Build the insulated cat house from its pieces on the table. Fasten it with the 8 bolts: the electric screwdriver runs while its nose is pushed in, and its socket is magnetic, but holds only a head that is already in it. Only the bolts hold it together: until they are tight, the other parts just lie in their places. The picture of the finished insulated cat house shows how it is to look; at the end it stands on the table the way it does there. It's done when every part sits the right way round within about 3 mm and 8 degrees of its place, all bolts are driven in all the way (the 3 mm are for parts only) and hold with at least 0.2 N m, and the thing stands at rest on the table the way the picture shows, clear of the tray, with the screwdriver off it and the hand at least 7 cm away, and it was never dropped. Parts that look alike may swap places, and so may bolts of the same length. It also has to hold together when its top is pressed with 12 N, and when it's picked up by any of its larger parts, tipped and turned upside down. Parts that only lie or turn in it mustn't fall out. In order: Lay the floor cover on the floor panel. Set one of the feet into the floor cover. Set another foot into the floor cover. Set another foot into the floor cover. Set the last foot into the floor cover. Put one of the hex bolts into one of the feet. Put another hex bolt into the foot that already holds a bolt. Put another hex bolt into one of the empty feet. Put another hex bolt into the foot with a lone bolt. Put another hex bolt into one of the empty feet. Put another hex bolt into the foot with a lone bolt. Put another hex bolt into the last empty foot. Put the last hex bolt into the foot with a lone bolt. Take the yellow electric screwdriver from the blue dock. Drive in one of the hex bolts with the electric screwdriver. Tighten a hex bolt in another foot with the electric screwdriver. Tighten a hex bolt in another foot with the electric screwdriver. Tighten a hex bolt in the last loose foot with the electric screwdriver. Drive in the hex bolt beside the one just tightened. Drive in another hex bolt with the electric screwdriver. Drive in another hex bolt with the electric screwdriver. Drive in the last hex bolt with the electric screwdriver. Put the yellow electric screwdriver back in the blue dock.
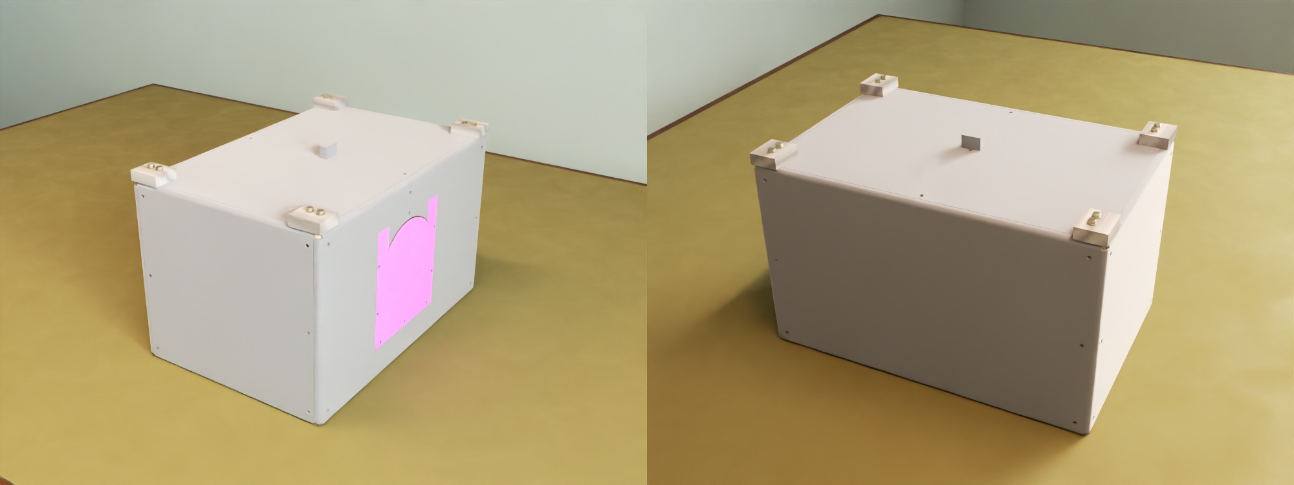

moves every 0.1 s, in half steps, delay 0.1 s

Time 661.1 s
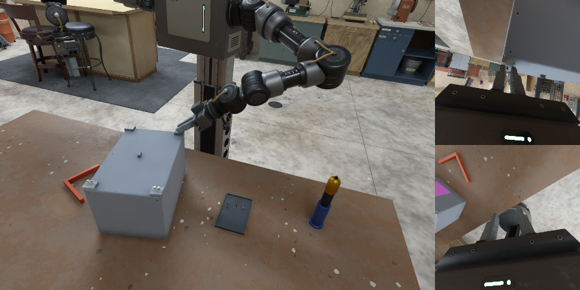C536 R357605500513597480427522564039e329525570 L471621433420559507492500400012e587562436

hold
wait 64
L502498501
L504496501
L511488499
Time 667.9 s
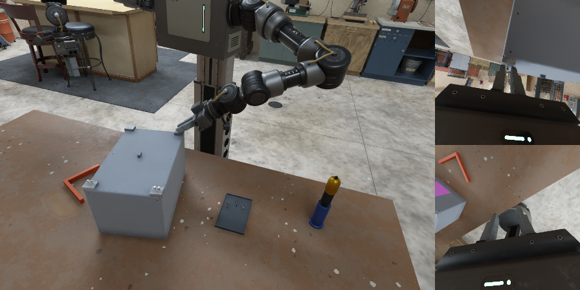C536 R357605500513597480427522564039e329525570 L471621433420559507492500400012e587562436

L519480495501498498500
L530476492511490496500
L537476487521480494500
L542482481533468488500
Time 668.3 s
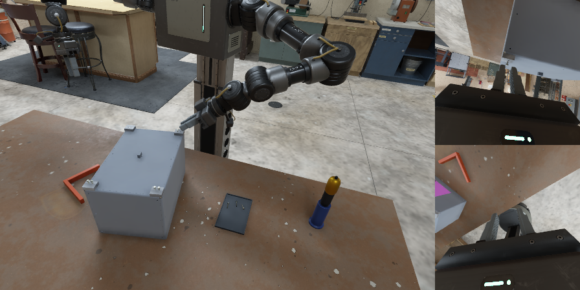C536 R357605500513597480427522564039e329525570 L476617432420560506497505400012e592558439

L545486475544456485500
L547492469551446483500
L546496463555436481500
L546500463555432484500
